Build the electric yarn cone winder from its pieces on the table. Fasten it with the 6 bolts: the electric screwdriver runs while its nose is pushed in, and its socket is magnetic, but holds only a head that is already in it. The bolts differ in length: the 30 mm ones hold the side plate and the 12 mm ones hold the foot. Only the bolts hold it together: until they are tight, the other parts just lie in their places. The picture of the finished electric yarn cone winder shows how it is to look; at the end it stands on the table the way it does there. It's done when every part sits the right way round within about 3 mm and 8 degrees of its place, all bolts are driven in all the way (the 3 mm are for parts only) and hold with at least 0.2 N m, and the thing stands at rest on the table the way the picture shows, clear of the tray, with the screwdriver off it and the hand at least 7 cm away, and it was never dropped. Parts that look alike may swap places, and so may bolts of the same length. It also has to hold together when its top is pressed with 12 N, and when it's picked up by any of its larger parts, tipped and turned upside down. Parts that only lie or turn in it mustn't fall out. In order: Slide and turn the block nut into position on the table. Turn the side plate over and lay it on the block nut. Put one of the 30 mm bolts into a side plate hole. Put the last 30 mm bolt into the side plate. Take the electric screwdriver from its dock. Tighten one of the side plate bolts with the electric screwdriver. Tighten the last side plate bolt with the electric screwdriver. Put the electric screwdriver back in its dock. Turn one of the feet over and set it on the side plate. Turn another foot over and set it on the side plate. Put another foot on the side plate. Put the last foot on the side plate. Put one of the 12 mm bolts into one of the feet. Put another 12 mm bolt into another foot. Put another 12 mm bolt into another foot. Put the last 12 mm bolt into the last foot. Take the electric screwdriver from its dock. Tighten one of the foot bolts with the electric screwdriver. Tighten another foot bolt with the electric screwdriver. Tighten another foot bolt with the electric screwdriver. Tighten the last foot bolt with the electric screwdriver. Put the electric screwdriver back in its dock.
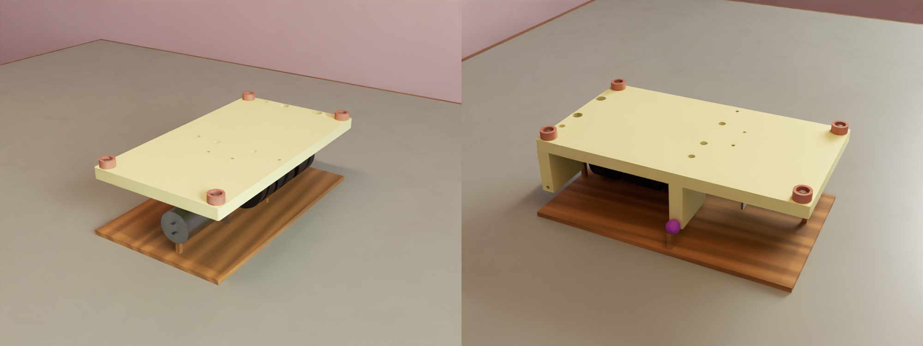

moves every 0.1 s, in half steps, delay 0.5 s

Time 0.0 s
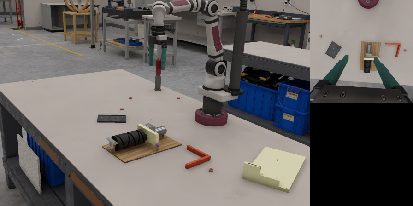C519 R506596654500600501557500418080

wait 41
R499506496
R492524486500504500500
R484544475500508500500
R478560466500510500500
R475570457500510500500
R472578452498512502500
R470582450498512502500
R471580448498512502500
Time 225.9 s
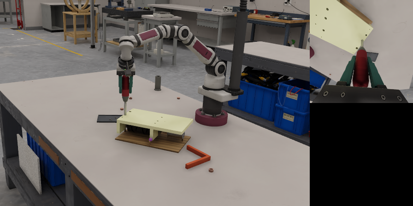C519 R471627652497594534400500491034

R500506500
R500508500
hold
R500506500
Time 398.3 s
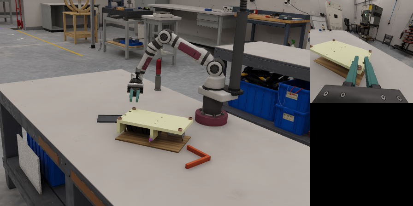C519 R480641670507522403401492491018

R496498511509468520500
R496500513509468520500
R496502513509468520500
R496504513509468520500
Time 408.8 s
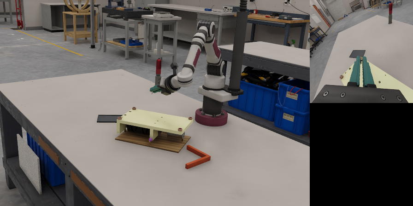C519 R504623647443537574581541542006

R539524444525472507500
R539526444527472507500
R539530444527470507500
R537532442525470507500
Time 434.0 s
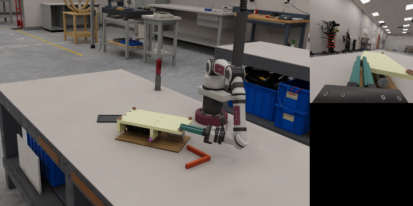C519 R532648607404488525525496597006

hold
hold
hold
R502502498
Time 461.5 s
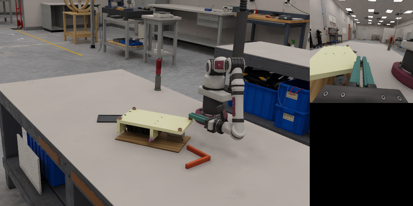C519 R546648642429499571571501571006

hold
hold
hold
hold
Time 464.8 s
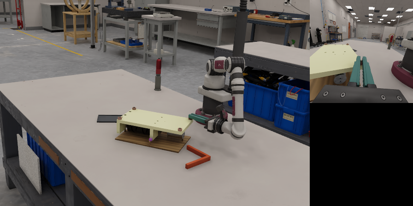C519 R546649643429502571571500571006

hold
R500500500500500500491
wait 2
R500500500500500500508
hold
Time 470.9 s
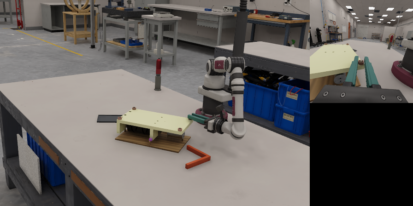C519 R546649643429502571571500571018

R494484568484528501500
R492490576481532503500
R494492576479536502500
R494492576479536502500
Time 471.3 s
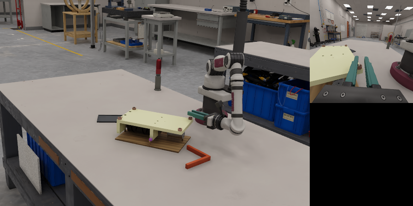C519 R546644647433505574574502567032

R492492576479534502500
R492490576479534504500
R492492576479534506500
R491492574480536509500
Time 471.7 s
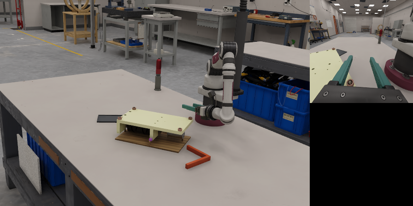C519 R544641663452517586588512546054

R489492571482534509500
R489492571482534509500
R491492572482534509500
R491492572482534511500
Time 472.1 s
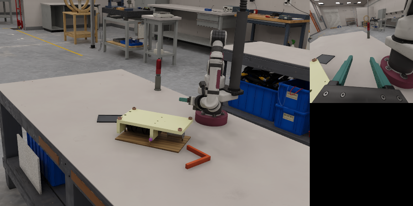C519 R543640677470528591595519525054

R491492572483532513500
R491492572483532513500
R491492572485532514500
R490492569485532514500
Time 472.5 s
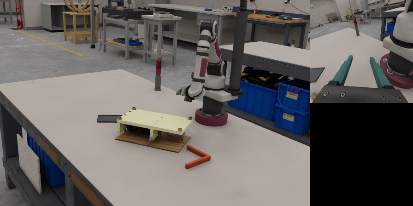C519 R541638692491539592596527497054

R488492569487534516500
R486490567487534516500
R486490567489532516500
R488490567489532516500
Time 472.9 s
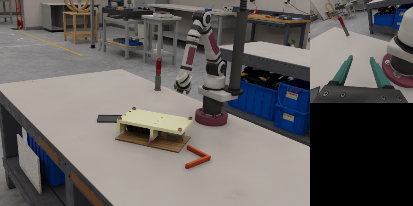C519 R539637707509551586590533471054

R488490565491532519500
R488490565491532519500
R486490567493532519500
R486490567493532519500
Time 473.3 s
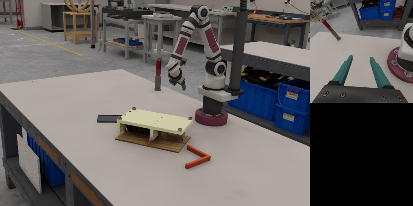C519 R537635723525563574573538444054

R486490567494532519500
R486490567494532519500
R486488567494532519500
R484488566494532519500
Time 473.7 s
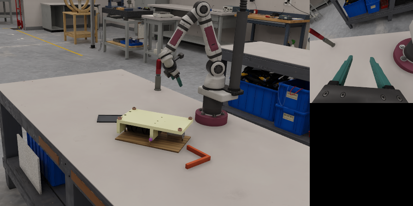C519 R535634735532571563555540427054

R484488566496532520500
R484490564498532520500
R484492564498534520500
R482492566498534520500
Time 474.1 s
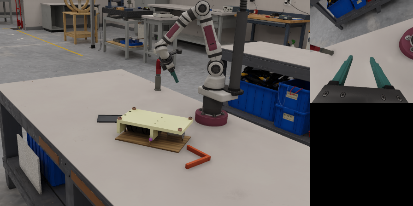C519 R533632748535579550530541414054

R482494568498532520500
R484492568500532520500
R486490569502534521500
R485488571502534521500
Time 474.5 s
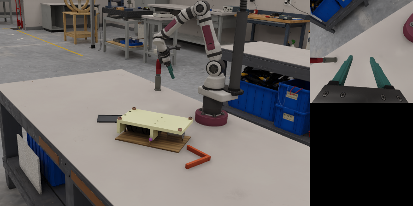C519 R529630763534586537499539408054

R483488570502534521500
R483490570502532521500
R483492570504532521500
R483492570504534521500
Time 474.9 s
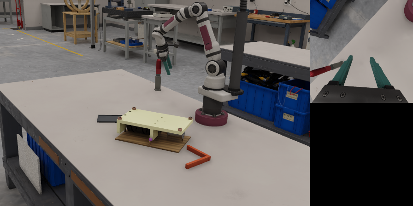C519 R526628776529591528472536411054

R482490568504534521500
R482488568506534521500
R484488568506534521500
R483490570506534521500
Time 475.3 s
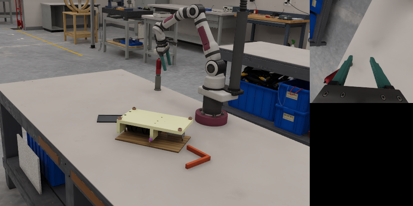C519 R523626789523595523450532420054

R481490572508534522500
R481488570511534520500
R481488570511532520500
R481488570511532520500
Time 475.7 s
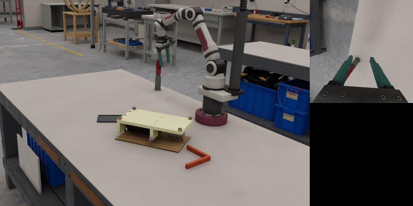C519 R520624802514597521427525436054

R483488572511534520500
R485490572511534520500
R485490571511532518500
R487492563511528516500
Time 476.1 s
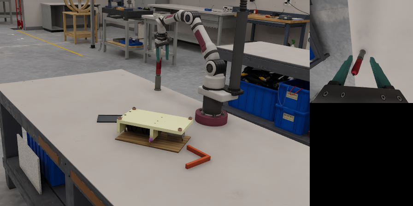C519 R516622816506597524411516457054

R487494552510522514500
R490496535506514509500
hold
R499500506
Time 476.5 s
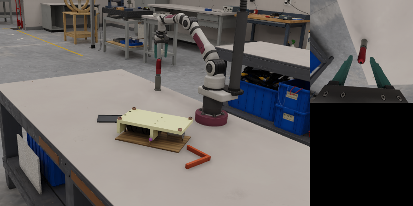C519 R513620830500596529402506480054

R500500502502500500500
hold
hold
R500502500
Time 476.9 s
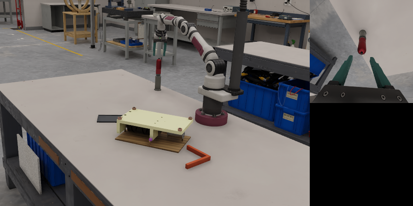C519 R511619838497594533400500491054

R500516500
R500534500
R500550500
R500560502
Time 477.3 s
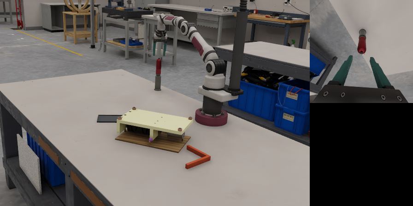C519 R511619838497594534400500491054

R498566500
R498568500
R498562498
R500556498
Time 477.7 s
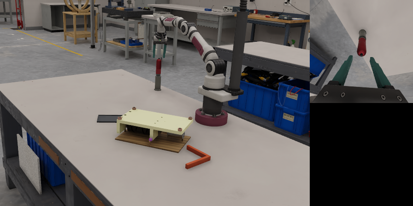C519 R511625838497594534400500491054

R500544500
R500532500
R502518500
hold
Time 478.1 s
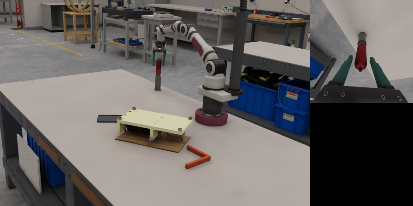C519 R511640838497594534400500491054

hold
hold
hold
R500500500500500500460
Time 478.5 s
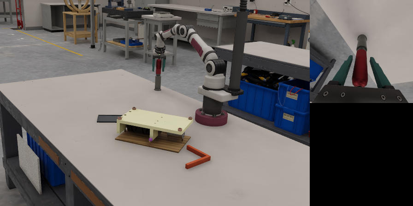C519 R511646838497594534400500491054

R500500500500500500460
R500500500500500500460
R500500500500500500460
R500500500500500500466
R500500500
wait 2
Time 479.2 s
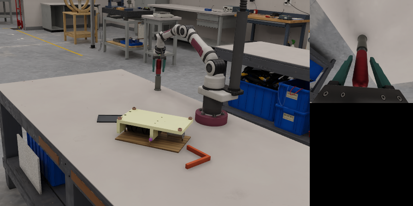C519 R511646838497594534400500491041

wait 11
R500492500
R500472500
R500448502
R500430502
R500420500
R499416496
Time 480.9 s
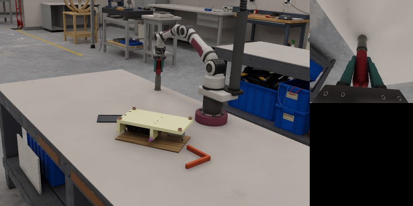C519 R511646838497594534400500491033

R499420486500496500500
R496432467500494500500
R491452446500490500500
R485472424500486500500
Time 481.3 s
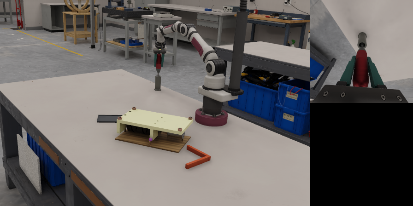C519 R511633838497594534400500491033

R482486409498482500500
R478494396498482500500
R477498392498482500500
R477498390498480500500
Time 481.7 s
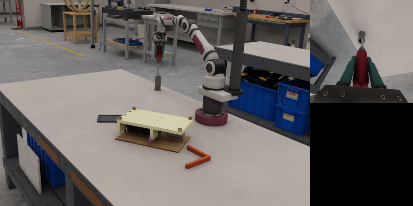C519 R510619832495594534401500487033

R479498391496480499500
R479498391496480499500
R479500393498480500500
R479500393498480500500
